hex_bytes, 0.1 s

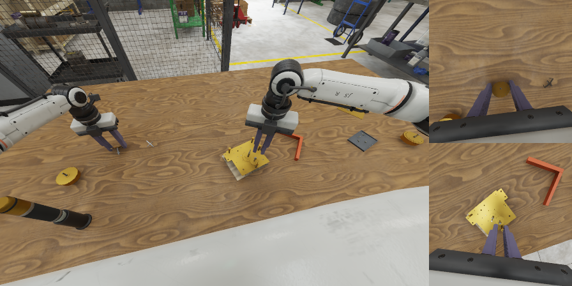R 159 433 288, 2 100 -5, 94 -3 -33, 16. L -427 529 367, 0 100 0, 96 0 27, 47. Base. Head -12 54. Camera 551, 0 81 59, 100 0 0

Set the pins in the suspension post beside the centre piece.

7FD7F58008187EA7FEE1F8018037F6800800800B5A800800800800800
